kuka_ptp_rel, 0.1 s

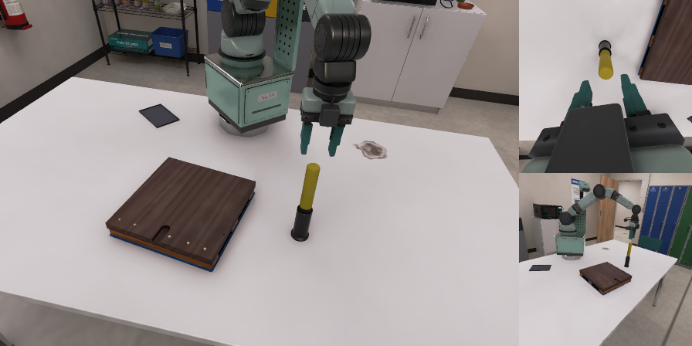R joints -80 45 -10 70 8 65 15, 163 543 286, 1 0 -100, 81 -58 0, 48. Camera 597 930 684, -45 -62 -65, -83 55 5

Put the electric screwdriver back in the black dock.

END
